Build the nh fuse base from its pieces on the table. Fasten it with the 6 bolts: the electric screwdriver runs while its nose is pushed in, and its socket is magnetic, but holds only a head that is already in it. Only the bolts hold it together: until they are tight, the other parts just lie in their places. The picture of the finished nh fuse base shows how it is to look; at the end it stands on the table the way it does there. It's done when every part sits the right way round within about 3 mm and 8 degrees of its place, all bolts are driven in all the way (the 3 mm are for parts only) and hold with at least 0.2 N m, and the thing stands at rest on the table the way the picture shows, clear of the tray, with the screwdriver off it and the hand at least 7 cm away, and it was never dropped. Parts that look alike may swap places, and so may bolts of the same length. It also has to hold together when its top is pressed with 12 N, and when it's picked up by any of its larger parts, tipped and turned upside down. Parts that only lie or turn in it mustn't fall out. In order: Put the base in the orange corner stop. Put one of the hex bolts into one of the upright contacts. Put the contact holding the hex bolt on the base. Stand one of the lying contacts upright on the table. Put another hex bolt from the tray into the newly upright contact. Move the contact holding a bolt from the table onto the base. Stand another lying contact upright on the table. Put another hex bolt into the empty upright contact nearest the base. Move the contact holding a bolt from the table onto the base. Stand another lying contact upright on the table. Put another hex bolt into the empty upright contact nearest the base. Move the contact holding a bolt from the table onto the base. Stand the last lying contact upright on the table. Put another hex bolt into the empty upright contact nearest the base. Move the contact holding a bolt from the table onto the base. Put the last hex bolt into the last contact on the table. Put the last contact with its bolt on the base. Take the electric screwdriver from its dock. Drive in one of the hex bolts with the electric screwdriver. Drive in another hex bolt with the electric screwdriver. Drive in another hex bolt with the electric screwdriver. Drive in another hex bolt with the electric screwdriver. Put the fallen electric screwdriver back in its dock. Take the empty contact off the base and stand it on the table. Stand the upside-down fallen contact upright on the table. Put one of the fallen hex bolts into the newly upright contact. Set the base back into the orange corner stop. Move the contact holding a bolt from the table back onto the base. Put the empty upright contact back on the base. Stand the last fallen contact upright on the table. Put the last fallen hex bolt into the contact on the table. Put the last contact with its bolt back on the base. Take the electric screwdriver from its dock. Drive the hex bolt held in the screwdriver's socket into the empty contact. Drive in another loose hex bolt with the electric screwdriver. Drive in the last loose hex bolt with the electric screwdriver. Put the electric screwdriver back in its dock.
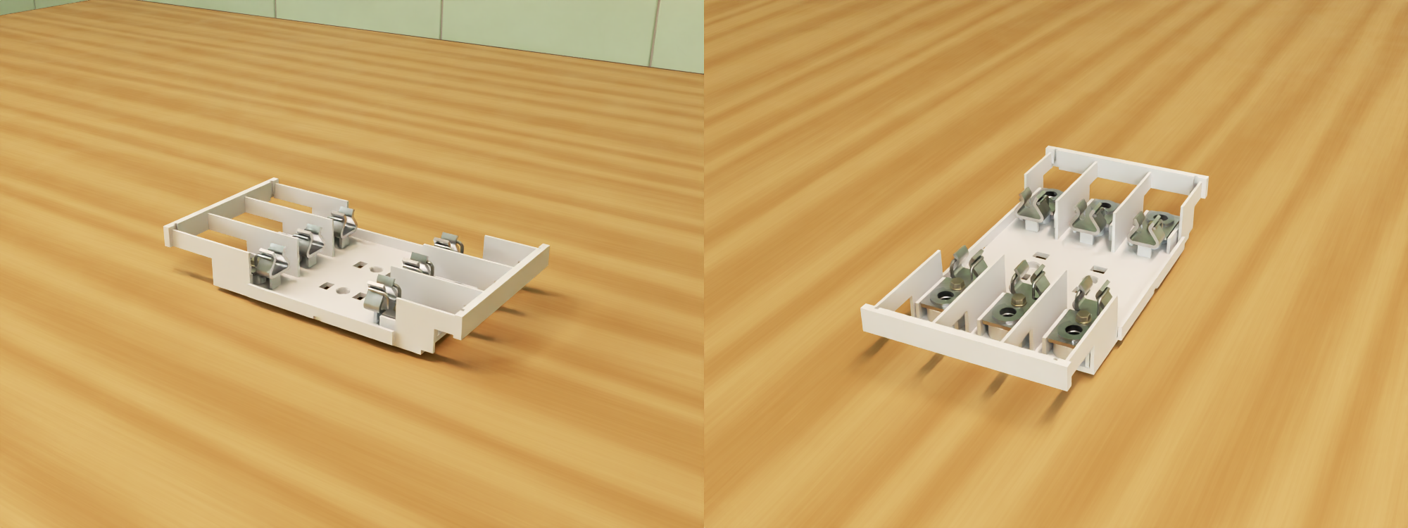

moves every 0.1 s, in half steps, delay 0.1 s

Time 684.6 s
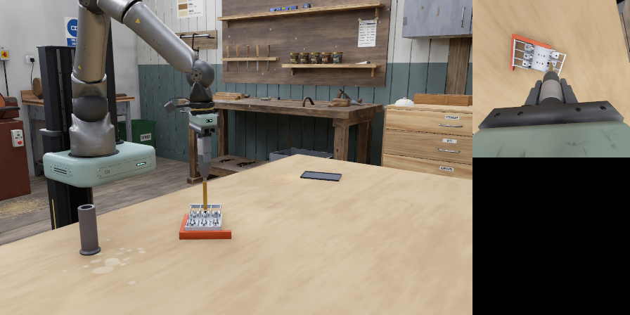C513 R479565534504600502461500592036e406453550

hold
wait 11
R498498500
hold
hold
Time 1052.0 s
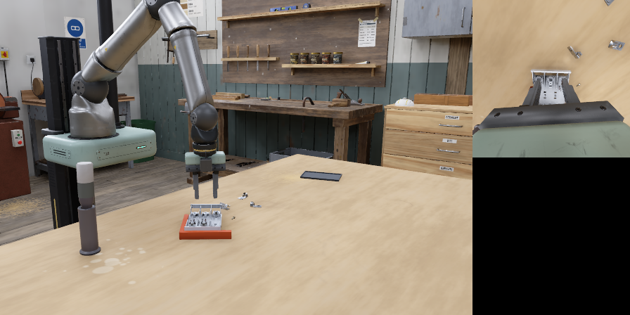C513 R481594543500600501598500522042e449456571

R547514572502464502500
R545512572502464502500
R545514570502462500500
R545514570502464500500
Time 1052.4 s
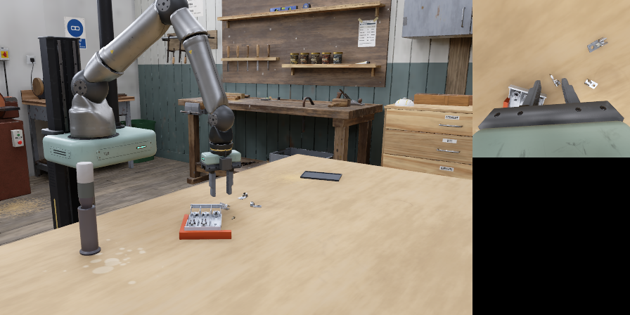C513 R490597557499600502589500545042e454459577

R547512570502464502500
R543512568502466502500
R537510560500470500500
R528508545500478500500
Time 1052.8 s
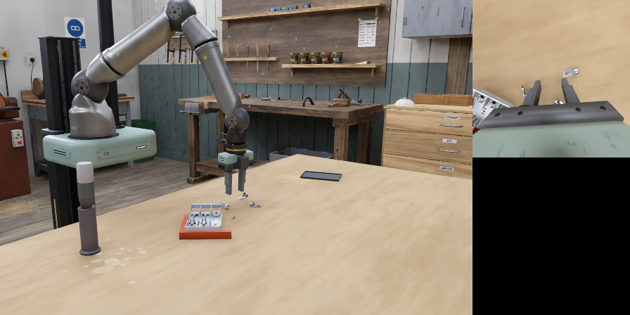C513 R501600573497600503573500568042e458463585

R521506529500486500500
R513504517502490500500
R507502512
R502500504500498500500
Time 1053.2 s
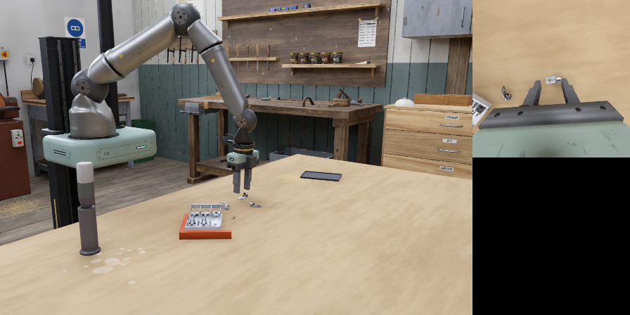C513 R505601580496600503563500577042e461466589

R502500502
hold
R500500500
hold
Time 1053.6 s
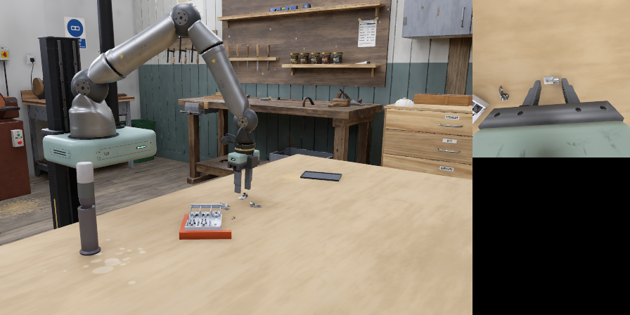C513 R506601581496600503563500578042e461466590

hold
hold
hold
hold
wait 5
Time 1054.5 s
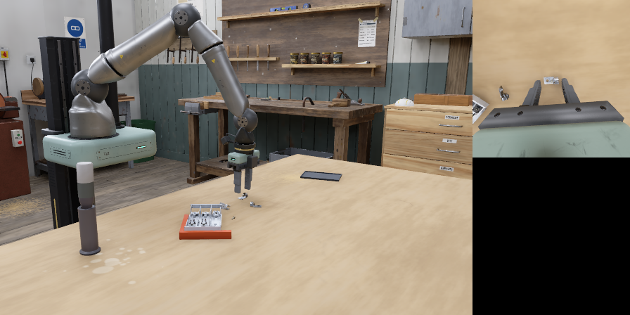C513 R506601581496600503563500578042e461466590

hold
R500504500
R500516500
R500530498
R500530498
hold
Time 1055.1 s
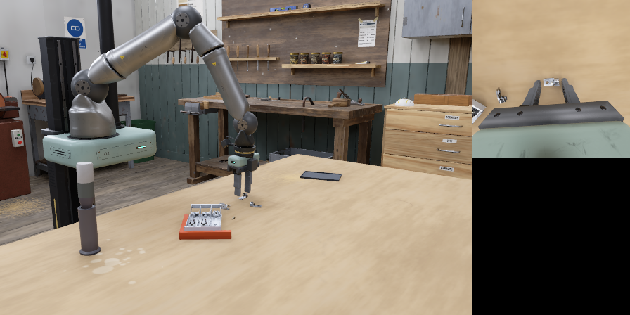C513 R506605581496600503563500578042e462469589

hold
R500500500
hold
hold
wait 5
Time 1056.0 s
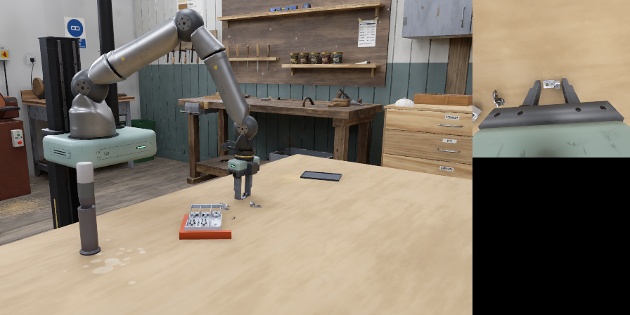C513 R506606581496600503563500578042e463470589

hold
R500502500
R500506500500500500497
hold
R500502500500500500497
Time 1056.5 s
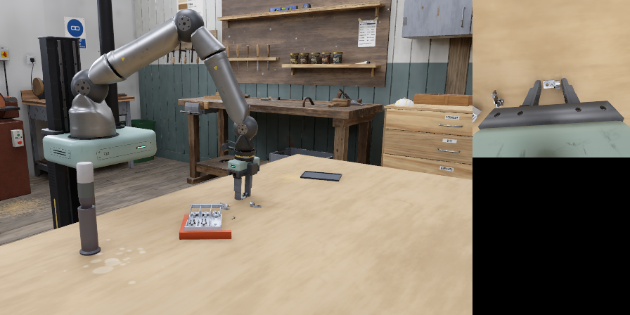C513 R506607581496600503563500578039e463470589

hold
R500502500500500500497
hold
R500502500500500500497
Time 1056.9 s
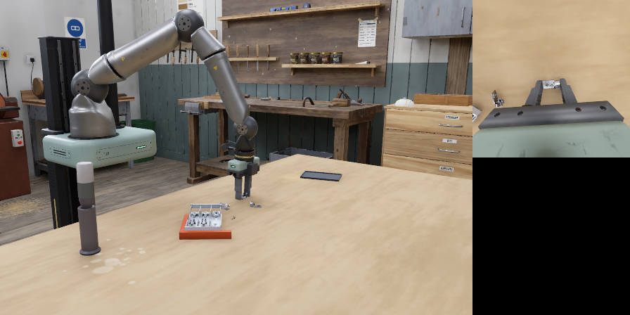C513 R506607581497600503563500578035e463470589

hold
hold
hold
hold
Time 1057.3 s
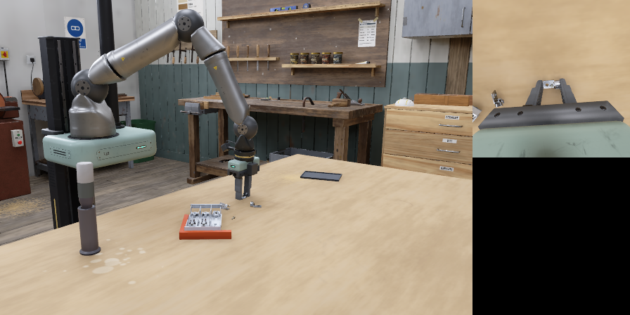C513 R506607581497600503563500578034e463470589

hold
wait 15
R500494500
R500470500
R498444496500502500500
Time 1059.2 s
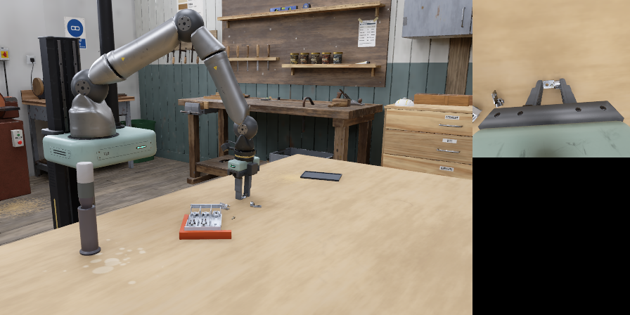C513 R506606581497600503563500578034e463470589

R493428488500506500500
R487432479500522502500
R479456471500550502500
R472480463500568500500
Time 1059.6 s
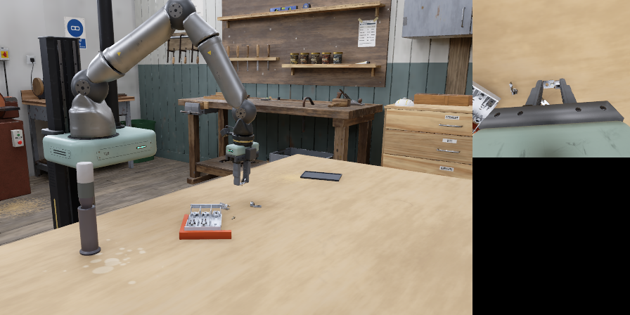C513 R504592578496600503569500572034e456460589

R468494455500572500500
R464502450500574500500
R464502450500572500500
R464500452500572500500
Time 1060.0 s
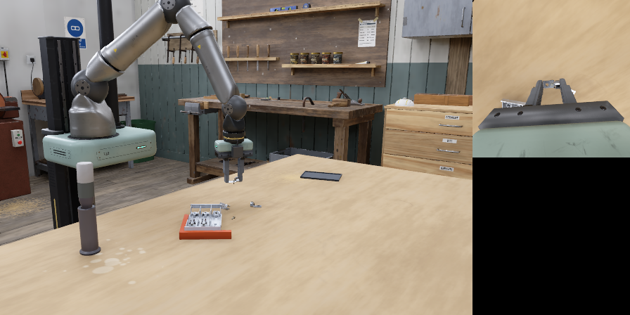C513 R496590567499600504598500519034e453456587

R462502454500572500500
R462506452500570500500
R462506450500572500500
R462504452500572500500
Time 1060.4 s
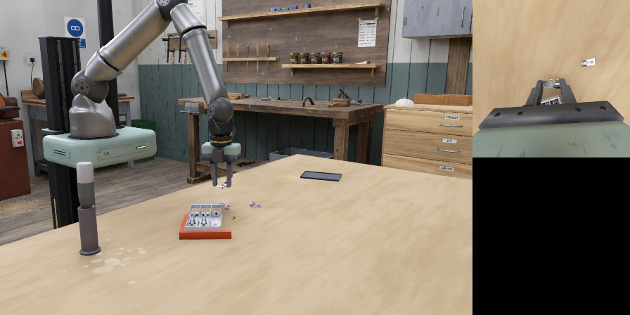C513 R489591557501600504595500470034e452455584

R464504450500572500500
R466504448500572500500
R466504452500570500500
R466502454500570500500
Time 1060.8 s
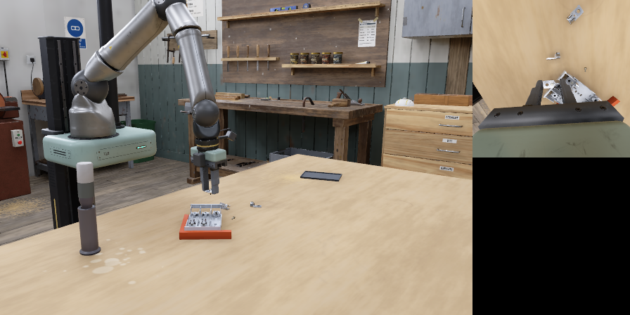C513 R480592546503600503564501423034e451455580

R466502454500572500500
R470508459500564502500
R477516471500546502500
R485522483498528500500
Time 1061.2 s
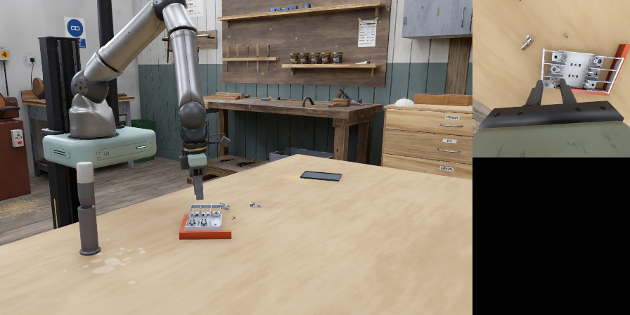C513 R473593536504600502516501401034e451456577

R492524492
R498520500500502500500
R502514500
R502508498
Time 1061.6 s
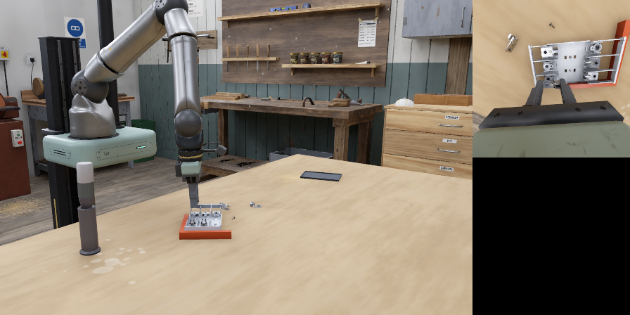C513 R471597534504600501503500400034e453459574

hold
R500502500
hold
hold
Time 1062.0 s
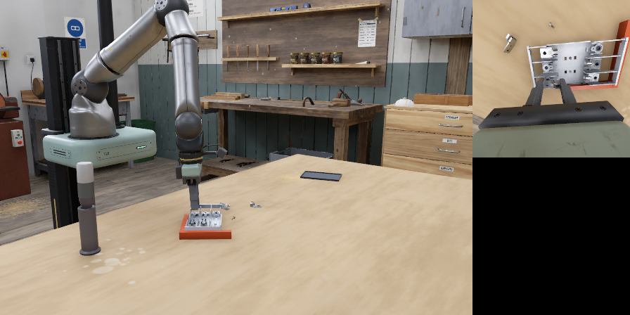C513 R471599534504600501503500400034e454460573

hold
hold
hold
hold
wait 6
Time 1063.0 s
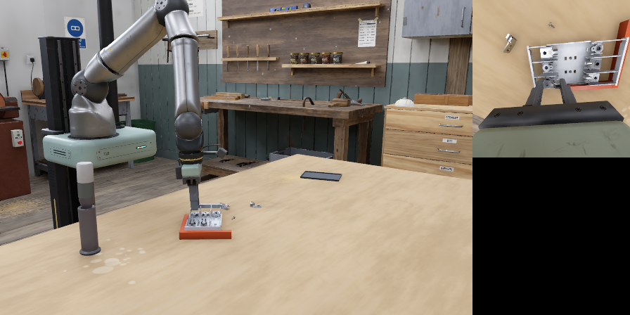C513 R471599534504600501503500400034e454460573

hold
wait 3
R500504500
R500514500502500500500
R500520500
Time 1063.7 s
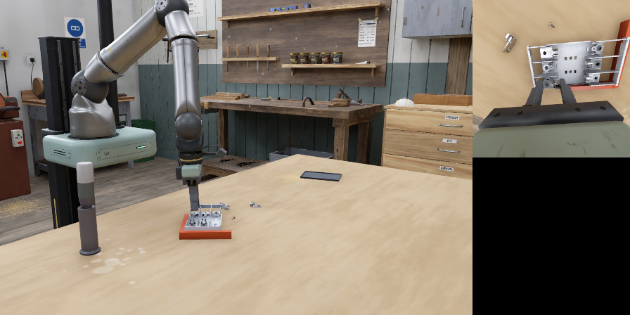C513 R471600534504600501503501400034e454461573

R500514500502502500500
R500506500
hold
hold
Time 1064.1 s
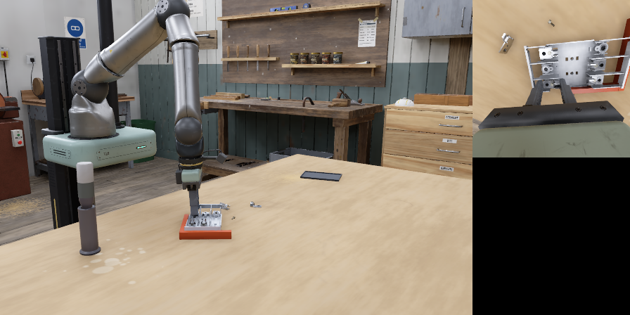C513 R471602534504600502502502400034e455463571

hold
hold
hold
hold
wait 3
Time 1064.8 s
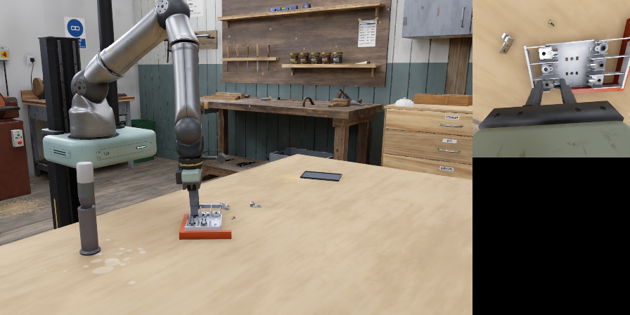C513 R471602534504600502502502400034e455463571

hold
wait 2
R498500500
R498500498
hold
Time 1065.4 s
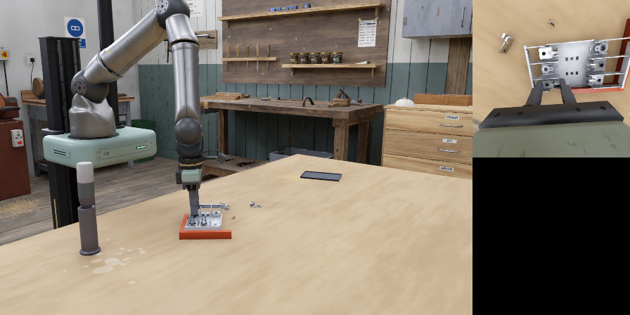C513 R471602534504600502502502400034e454463571

hold
hold
hold
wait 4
B500501500
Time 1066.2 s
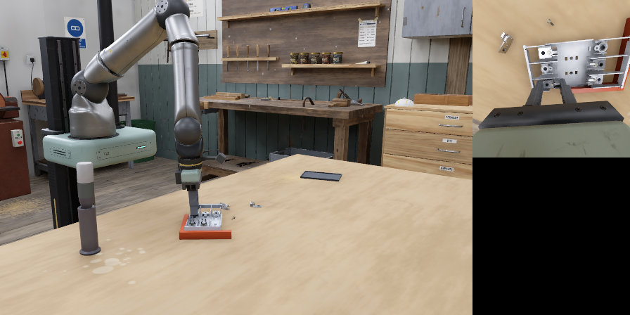C513 R471602533504600502502502400034e454463570

hold
hold
hold
hold
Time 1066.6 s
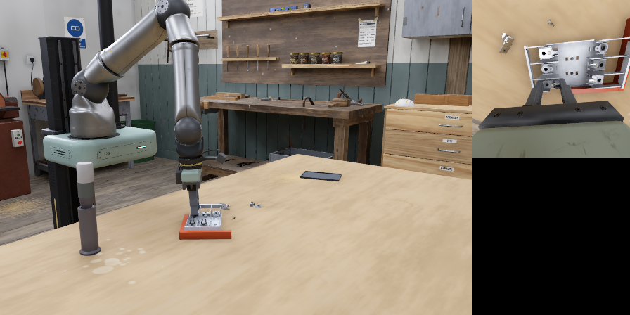C513 R471602534504600502502502400034e455463571

hold
hold
hold
hold
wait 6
